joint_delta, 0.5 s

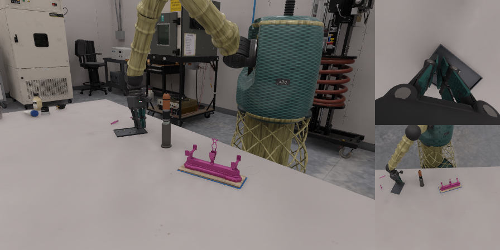R joints 128 24 -59 125 -104 41 -11, 304 -654 35, 7 14 -99, 87 -49 0, 10. Torso joints 603. Camera 1378 -160 429, -92 -22 -32, -24 97 3

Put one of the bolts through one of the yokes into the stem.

R497503504499508498507500
